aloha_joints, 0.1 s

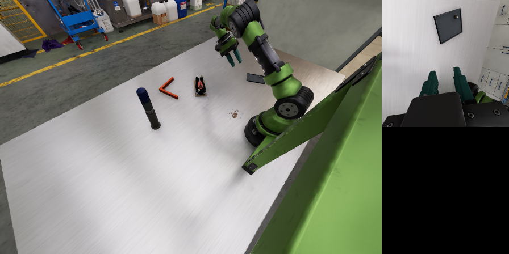R joints -1 55 -41 72 -38 114 -6, 350 -233 114, -68 -19 -71, -64 -33 69, 32. Camera 29 451 532, 38 -38 -84, -70 -71 0
[-0.024, 0.961, -0.709, 1.251, -0.658, 1.989, -0.105, 0.34]

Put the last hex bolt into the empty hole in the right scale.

[0.053, 0.935, -0.661, 1.304, -0.716, 1.919, -0.349, 0.34]
